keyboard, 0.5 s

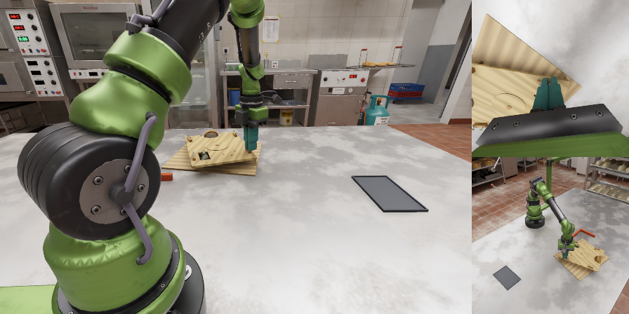R 43 256 625, 1 100 0, 62 0 -79, 5. Camera 314, -1 43 90, 100 1 0

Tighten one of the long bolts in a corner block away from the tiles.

> d1 s3 e36
